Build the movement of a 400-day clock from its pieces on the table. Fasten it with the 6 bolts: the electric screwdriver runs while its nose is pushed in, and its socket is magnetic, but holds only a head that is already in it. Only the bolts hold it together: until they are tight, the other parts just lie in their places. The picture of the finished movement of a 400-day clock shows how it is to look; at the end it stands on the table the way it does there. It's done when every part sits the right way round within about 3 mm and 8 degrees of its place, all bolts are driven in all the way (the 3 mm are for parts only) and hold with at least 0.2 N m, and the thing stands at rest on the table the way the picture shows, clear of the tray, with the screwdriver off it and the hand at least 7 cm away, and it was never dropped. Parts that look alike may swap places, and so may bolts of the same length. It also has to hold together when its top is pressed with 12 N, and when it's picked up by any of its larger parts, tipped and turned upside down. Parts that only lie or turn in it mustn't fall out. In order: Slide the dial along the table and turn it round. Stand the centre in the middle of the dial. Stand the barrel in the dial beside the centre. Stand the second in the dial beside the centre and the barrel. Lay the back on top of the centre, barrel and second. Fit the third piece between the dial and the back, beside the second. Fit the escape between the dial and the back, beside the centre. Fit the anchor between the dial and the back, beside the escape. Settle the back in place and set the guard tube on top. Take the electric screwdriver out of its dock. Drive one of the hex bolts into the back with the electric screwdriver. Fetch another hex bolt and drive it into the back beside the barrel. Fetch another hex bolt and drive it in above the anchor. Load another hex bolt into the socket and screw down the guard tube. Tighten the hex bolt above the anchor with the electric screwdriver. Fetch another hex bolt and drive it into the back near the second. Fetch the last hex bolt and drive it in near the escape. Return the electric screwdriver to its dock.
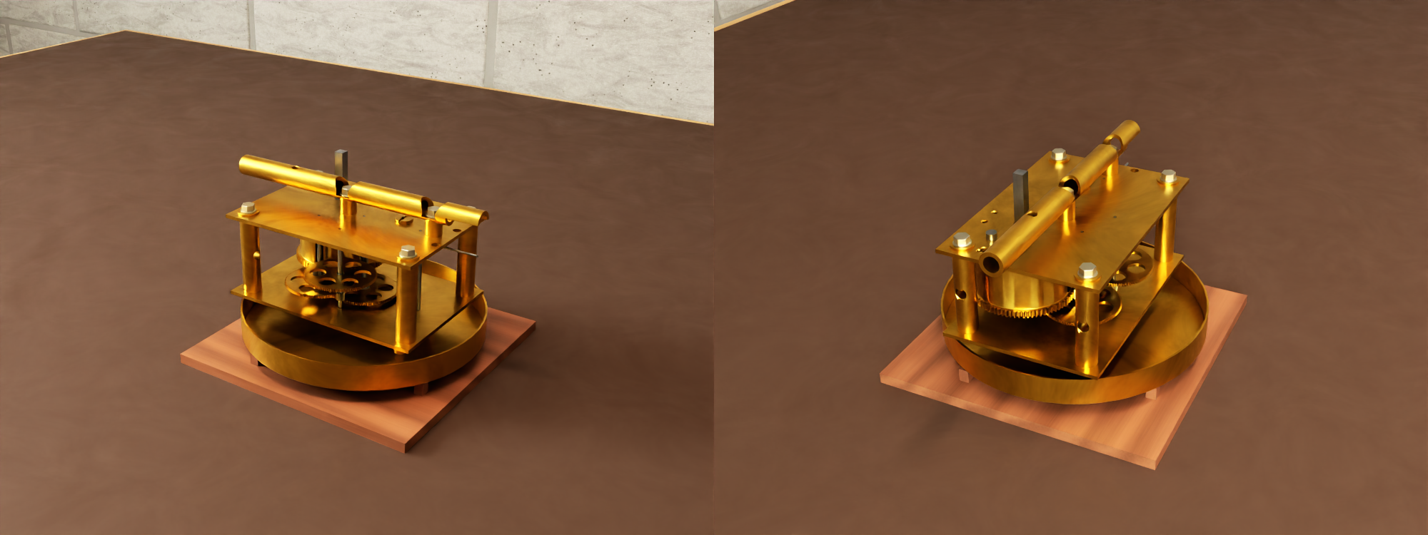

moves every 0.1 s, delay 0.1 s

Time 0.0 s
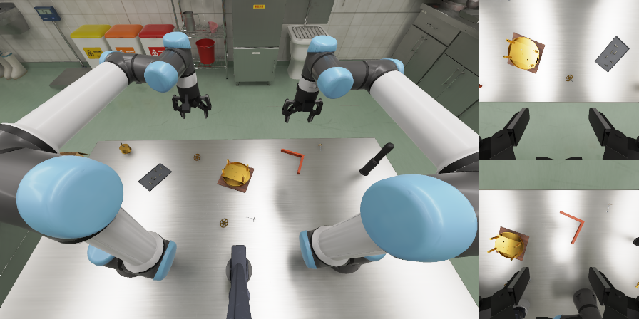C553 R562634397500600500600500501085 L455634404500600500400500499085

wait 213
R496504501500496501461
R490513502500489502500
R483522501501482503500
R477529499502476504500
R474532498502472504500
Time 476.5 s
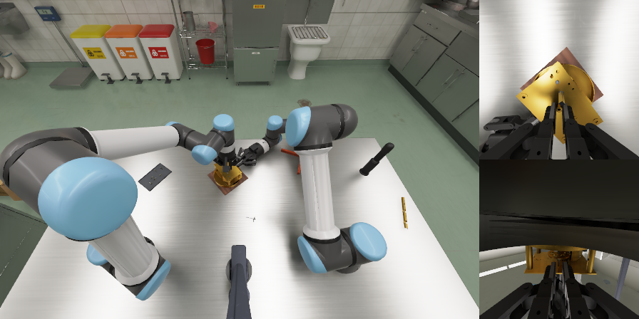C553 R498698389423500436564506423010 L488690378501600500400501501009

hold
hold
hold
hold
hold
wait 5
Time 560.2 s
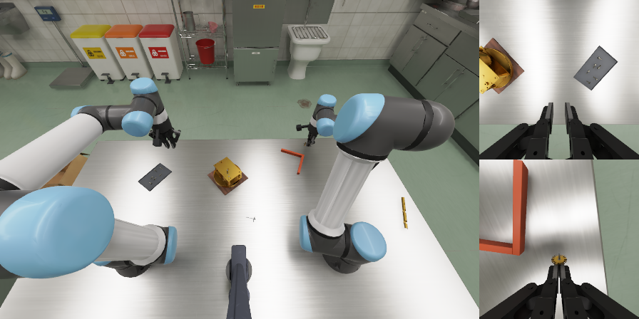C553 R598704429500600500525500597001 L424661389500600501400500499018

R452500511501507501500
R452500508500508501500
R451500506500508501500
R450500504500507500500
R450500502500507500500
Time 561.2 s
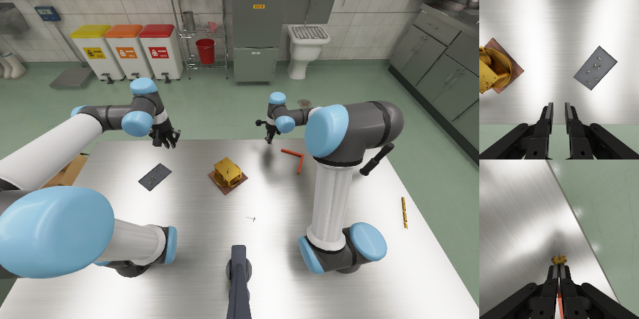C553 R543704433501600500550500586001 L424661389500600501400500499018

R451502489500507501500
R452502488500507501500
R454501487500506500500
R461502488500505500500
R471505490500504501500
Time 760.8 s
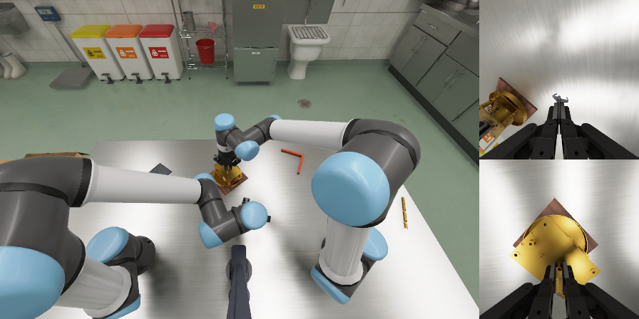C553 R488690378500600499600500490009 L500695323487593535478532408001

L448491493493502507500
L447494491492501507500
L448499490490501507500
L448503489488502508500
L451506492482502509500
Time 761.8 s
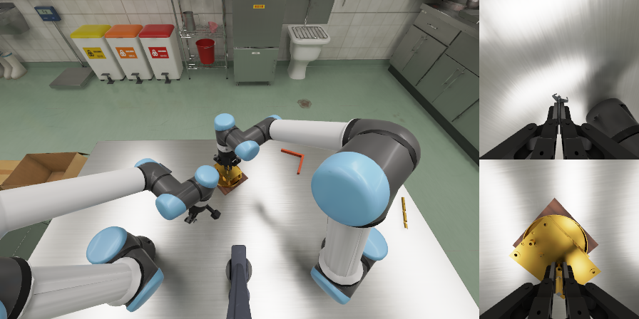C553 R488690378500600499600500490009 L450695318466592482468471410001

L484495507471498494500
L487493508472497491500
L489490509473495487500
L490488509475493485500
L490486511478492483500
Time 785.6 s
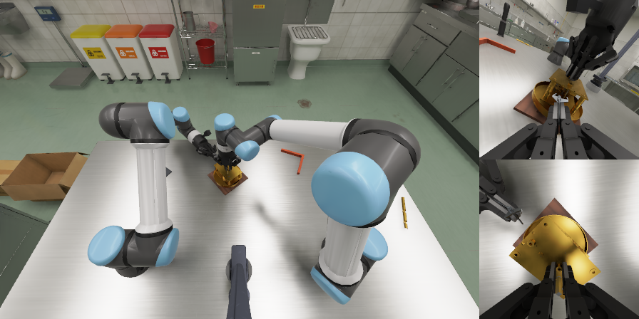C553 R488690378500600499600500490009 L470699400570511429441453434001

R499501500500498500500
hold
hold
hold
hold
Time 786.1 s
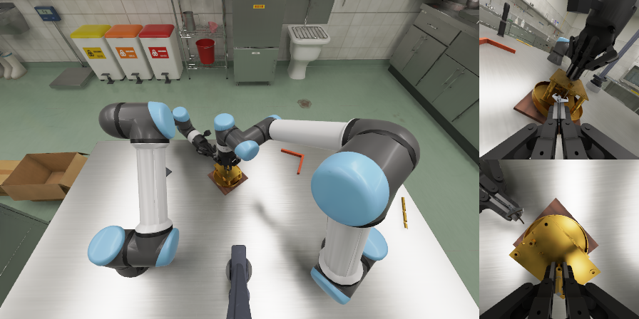C553 R488690378500600499600499492009 L470699400570511429441453434001

hold
hold
hold
hold
hold
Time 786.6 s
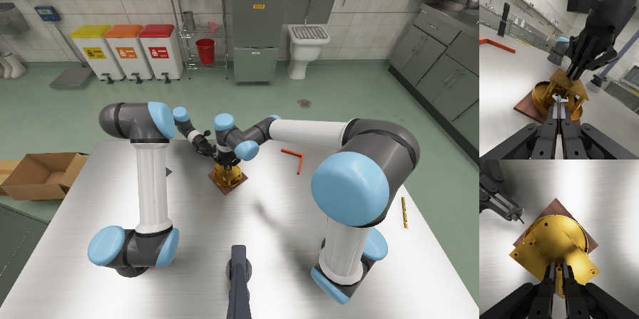C553 R488690378500600499600499492009 L470699400570511429441453434001

hold
hold
hold
hold
hold
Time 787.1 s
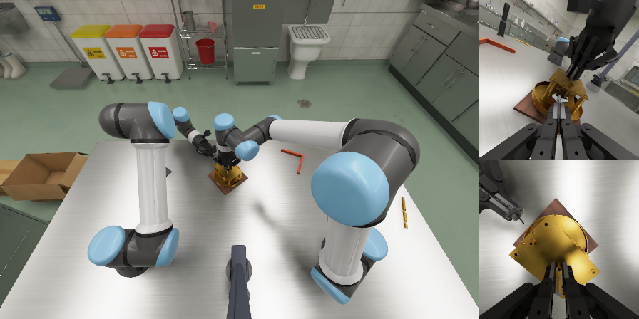C553 R488690378500600499600499492009 L470699400570511429441453434001

hold
hold
hold
hold
hold
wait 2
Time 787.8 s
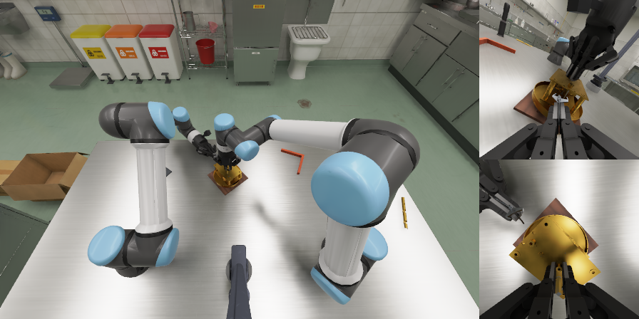C553 R488690378500600499600499492009 L470699400570511429441453434001

hold
hold
hold
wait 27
R500501500500499500500
R501501500500498500500
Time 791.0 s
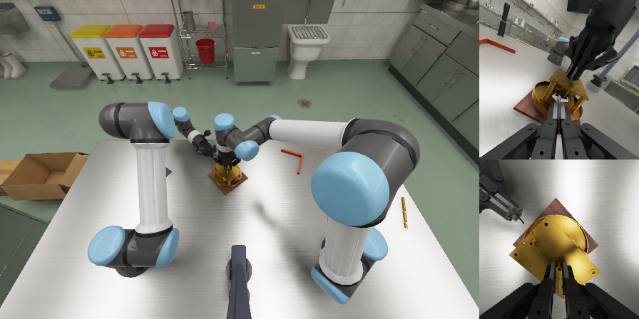C553 R488690378500600499600499492009 L470699400570511429441453434001

hold
hold
hold
hold
hold
hold
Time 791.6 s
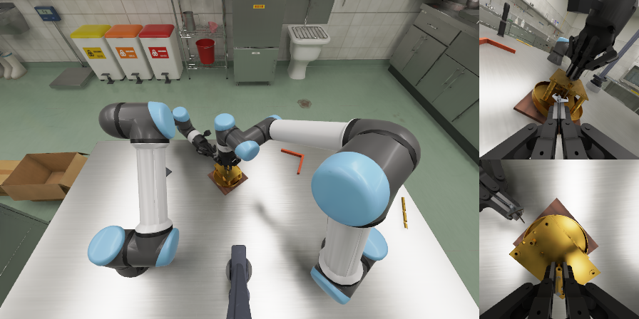C553 R488690378500600499600500494009 L470699400570511429441453434001

hold
hold
hold
hold
hold
hold
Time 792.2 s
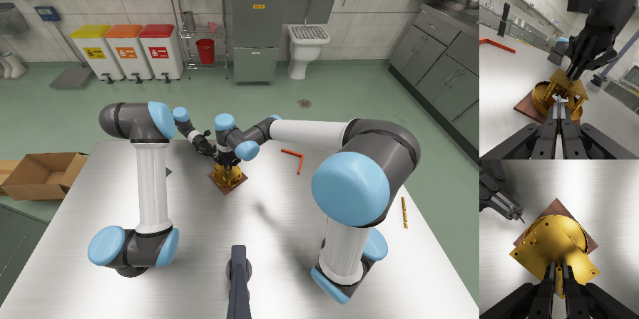C553 R488690378500600499600500494009 L470699400570511429441453434001

hold
hold
hold
hold
hold
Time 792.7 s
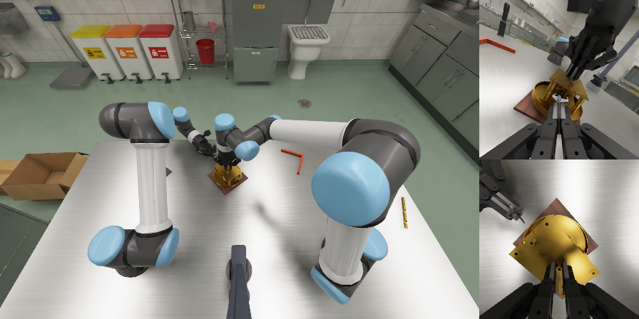C553 R488690378500600499600500494009 L470699400570511429441453434001

hold
hold
hold
hold
hold
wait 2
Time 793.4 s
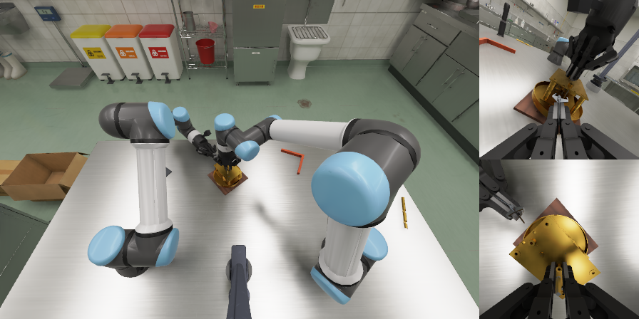C553 R488690378500600499600500494009 L470699400570511429441453434001

hold
hold
hold
hold
hold
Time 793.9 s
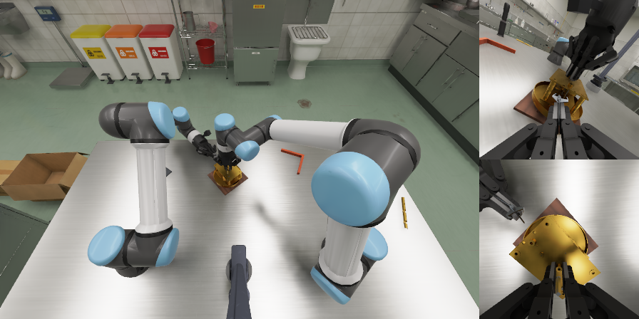C553 R488690378500600499600500494009 L470699400570511429441453434001

hold
hold
hold
hold
hold
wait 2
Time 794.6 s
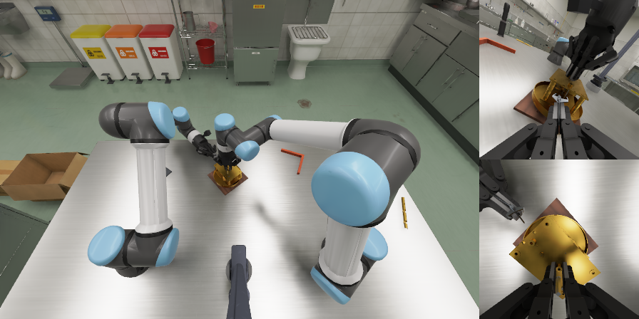C553 R488690378500600499600500494009 L470699400570511429441453434001

hold
hold
hold
hold
hold
hold
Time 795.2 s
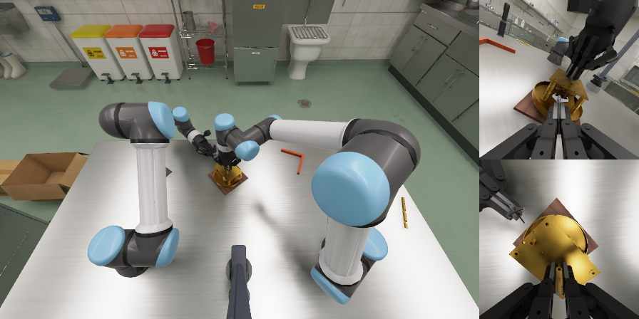C553 R488690378500600499600500494009 L470699400570511429441453434001

hold
hold
hold
hold
hold
hold
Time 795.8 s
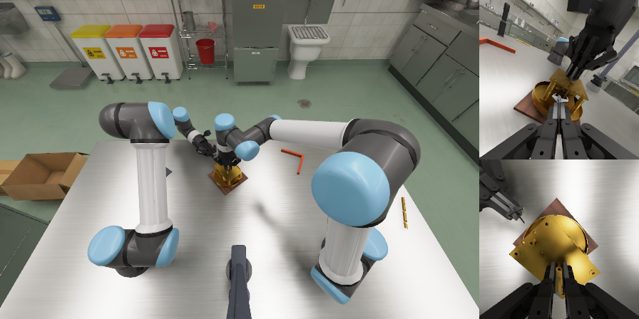C553 R488690378500600499600500494009 L470699400570511429441453434001

hold
hold
hold
R499501500500500499500
R499501500500499499500
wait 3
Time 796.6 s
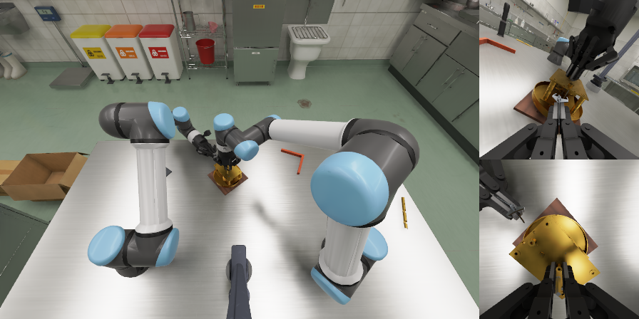C553 R488690378501600499600499495009 L470699400570511429441453434001

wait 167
L501500499
L504501496
R500501499501500501500 L507501492
L509501490
L509501489
L509502490
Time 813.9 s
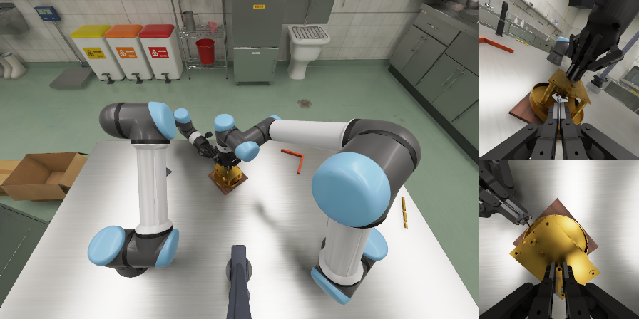C553 R488690378500600500600500495009 L473700397570511429441453434001

L508502492502500500500
L506502494504500499500
L505501496504500498500
hold
L501499500501501500500
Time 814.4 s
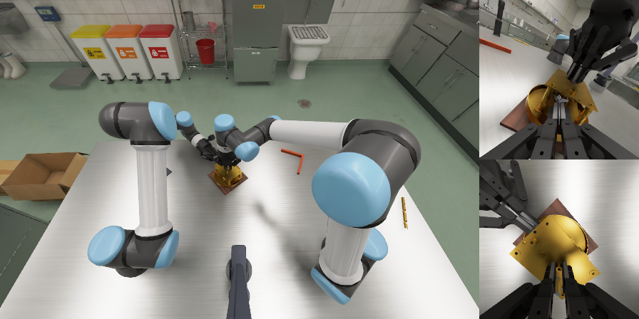C553 R488690378500600500600500495009 L477701393570513430440457433001

hold
L500500500500500500500
hold
hold
hold
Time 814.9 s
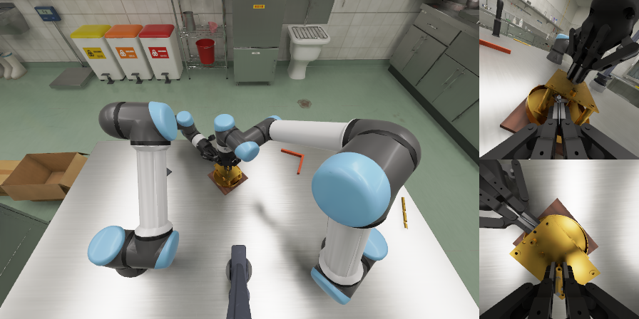C553 R488690378500600500600500495009 L477701393570513429440458433001

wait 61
L499501500
L499502500501500501500
hold
L500501500
hold
hold
hold
hold
hold
hold
hold
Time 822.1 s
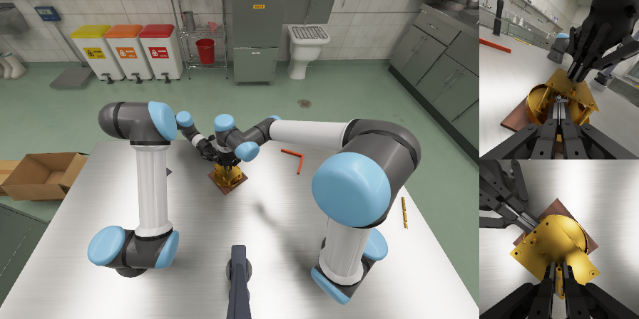C553 R488690378500600500600500495009 L477701393570514430440458432001

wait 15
L500502500
hold
hold
hold
hold
hold
hold
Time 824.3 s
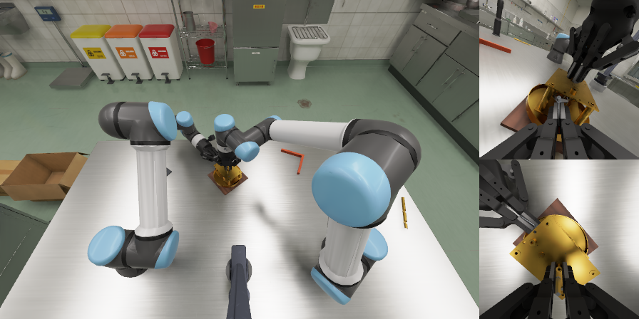C553 R488690378500600500600500495009 L477701393570514430440458432001

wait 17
L500501499501500501500
L501501498502500501500
L501501498502500501500
L501501498
L501501498
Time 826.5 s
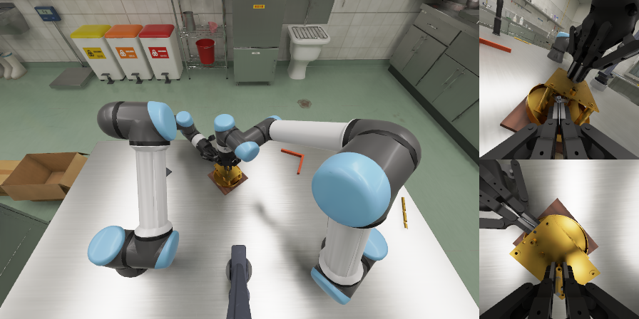C553 R488690378500600500600500495009 L477701393570515430440458432001

L501501497501501500500
hold
L501502498500500500500
hold
hold
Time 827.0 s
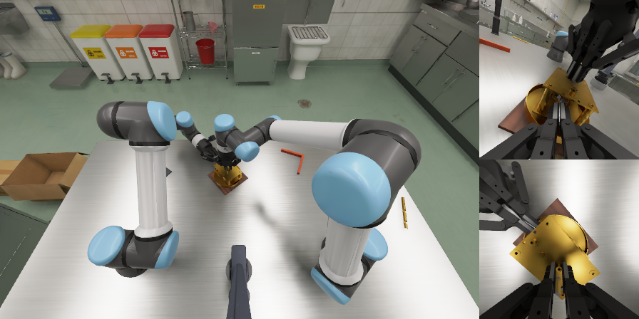C553 R488690378500600500600500495009 L477701392569516430440459432001

hold
hold
hold
hold
hold
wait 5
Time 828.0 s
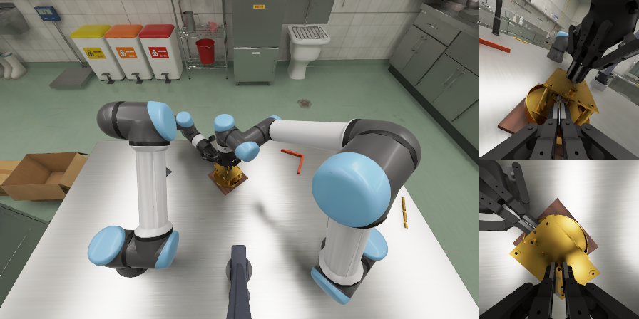C553 R488690378500600500600500495009 L477701392570515430440458432001

hold
hold
hold
hold
hold
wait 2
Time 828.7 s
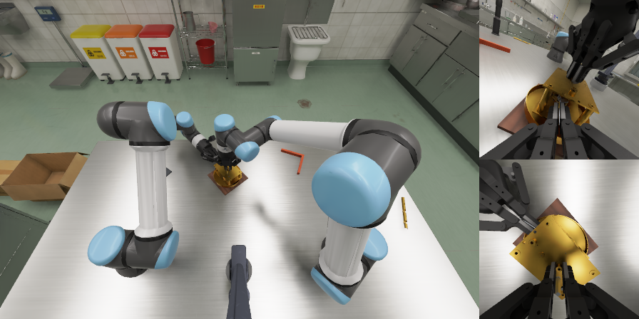C553 R488690378500600500600500495009 L477701392570515430440458432001

hold
hold
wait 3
L500502499499500500500
hold
hold
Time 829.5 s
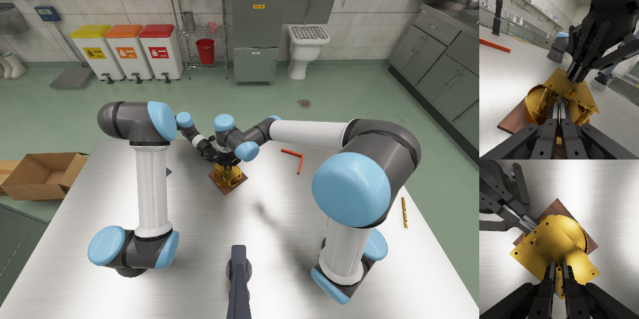C553 R488690378500600500600500495009 L477701392570514430440458432001

hold
hold
hold
hold
hold
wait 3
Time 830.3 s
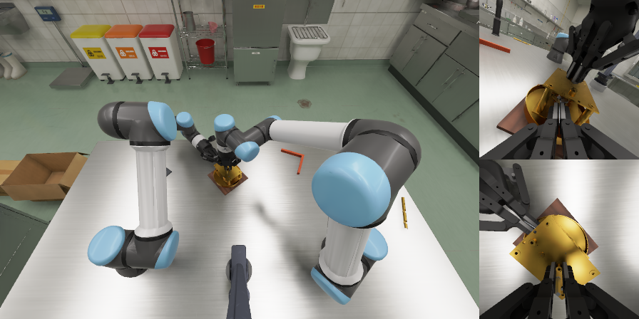C553 R488690378500600500600500495009 L477701392570514430440458432001

hold
hold
hold
hold
hold
hold
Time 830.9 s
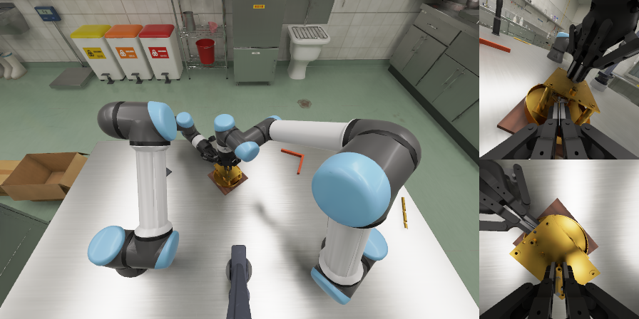C553 R488690377500600500600500495009 L478701392570515430440458432001

hold
hold
hold
hold
hold
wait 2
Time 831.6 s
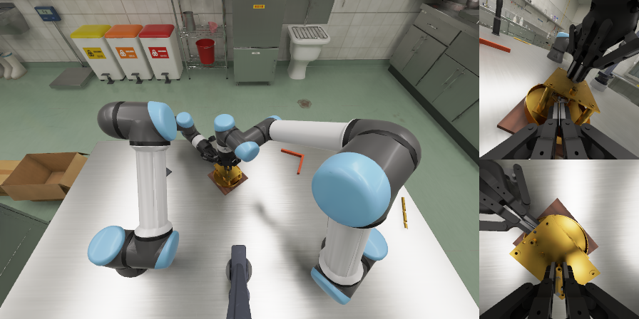C553 R488690377500600500600500495009 L478701392570515430440458432001

L500500500501501501500
L500499499505503502500
L501499499508504502500
L501499499510504503500
L501499499508505503500
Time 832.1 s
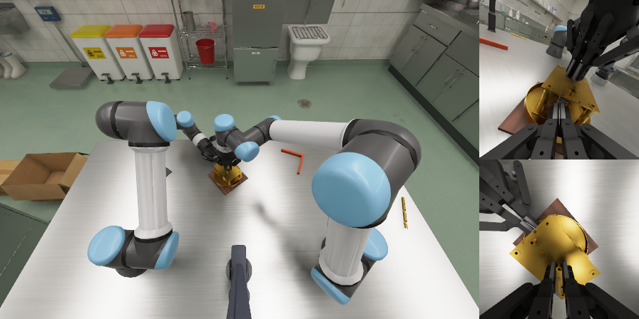C553 R488690378500600500600500495009 L478701392566522428438462431001

L502499499506507503500
L502499500504509503500
L502499500503510503500
L502500500502510502500
L502500500502510502500
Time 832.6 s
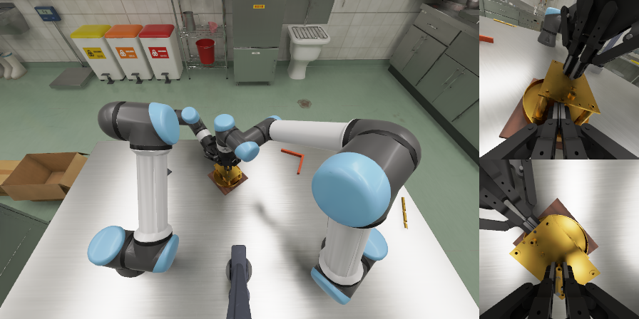C553 R488690377500600500600500495009 L479701392554532422430465438001

L502500500501508502500
hold
L500500500500501501500
L500500500
hold
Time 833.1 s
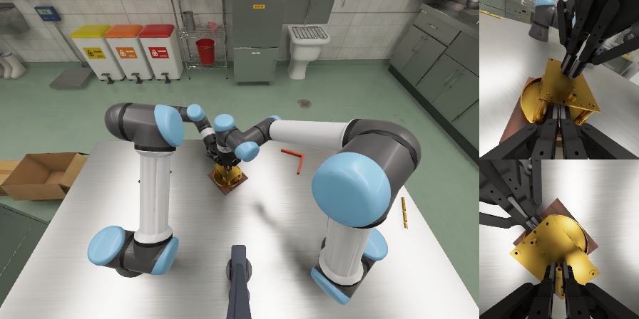C553 R488690377500600500600500495009 L479700392546534418426464444001

hold
hold
hold
hold
hold
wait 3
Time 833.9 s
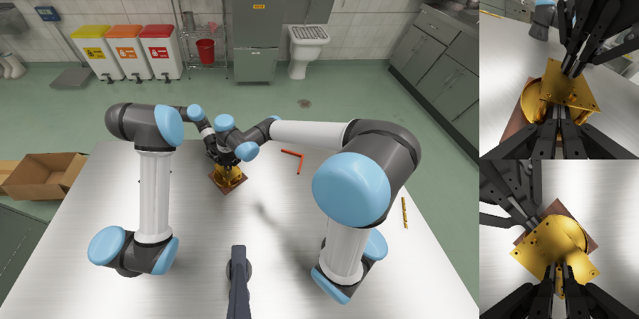C553 R488690377500600500600500495009 L479700392545535418426464444001

hold
hold
hold
hold
hold
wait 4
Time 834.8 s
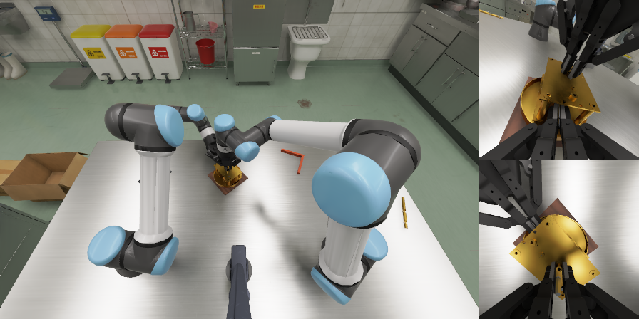C553 R488690377500600500600500495009 L479700392545535418426464444001

hold
hold
hold
hold
hold
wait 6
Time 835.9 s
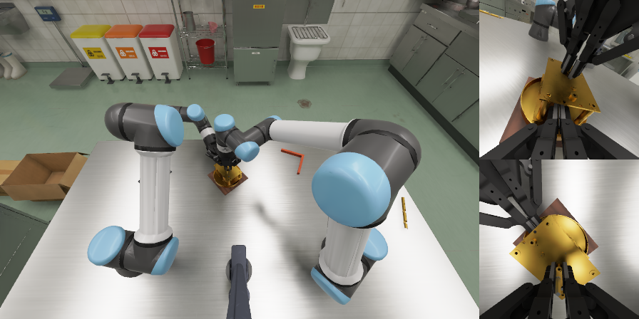C553 R488690377500600500600500495009 L479700392545535418426464444001

hold
hold
hold
hold
hold
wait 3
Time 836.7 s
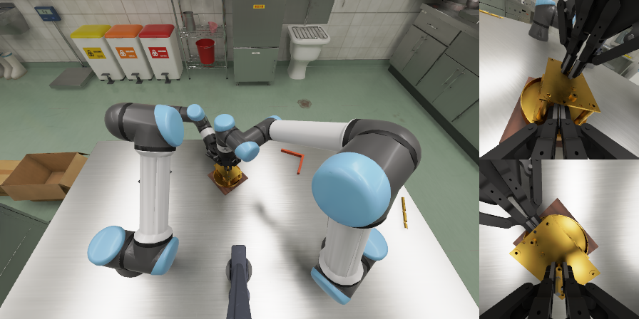C553 R488690377500600500600500495009 L479700392545535418426464444001

hold
hold
hold
hold
hold
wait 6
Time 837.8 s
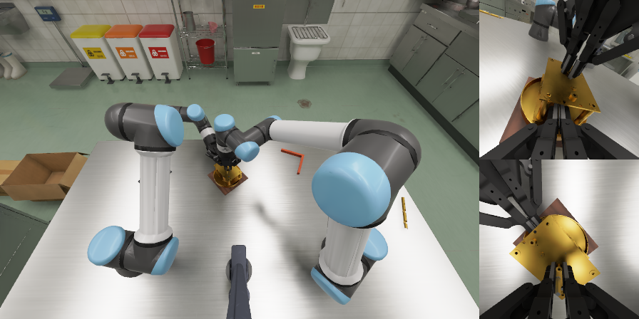C553 R488690377500600500600500495009 L479700392545535418426464444001

hold
hold
hold
hold
hold
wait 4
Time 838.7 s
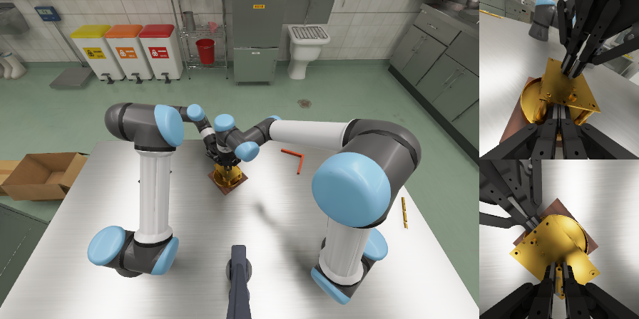C553 R488690377500600500600500495009 L479700392545535418426464444001

hold
hold
hold
hold
hold
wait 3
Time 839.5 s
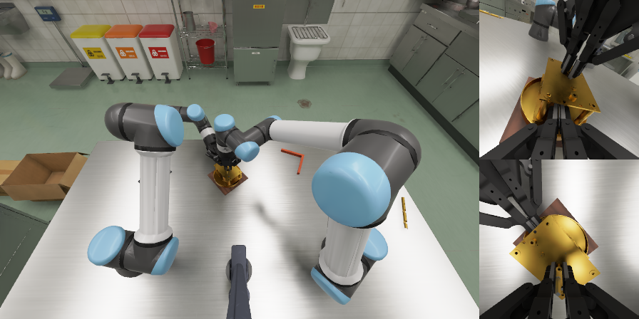C553 R488690377500600500600500495009 L479700392545535418426464444001

hold
hold
hold
hold
hold
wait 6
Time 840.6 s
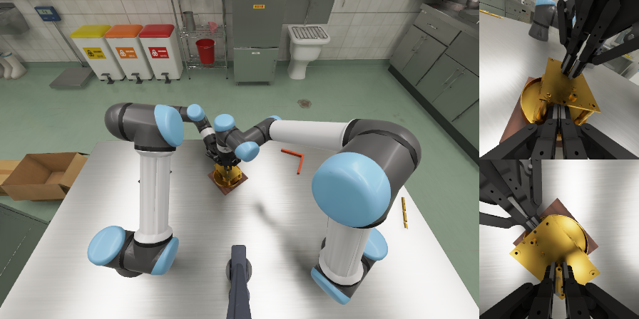C553 R488690377500600500600500495009 L479700392545535418426464444001

hold
hold
hold
hold
hold
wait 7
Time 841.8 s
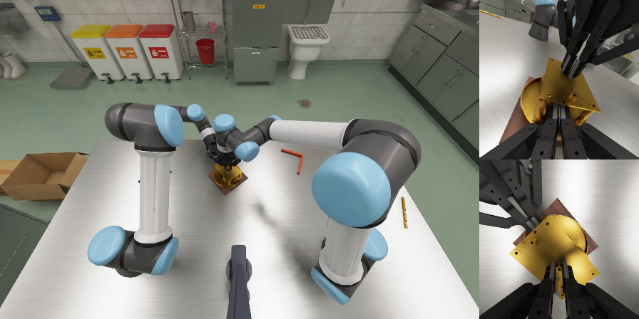C553 R488690377500600500600500495009 L479700392545535418426464444001

hold
hold
hold
hold
hold
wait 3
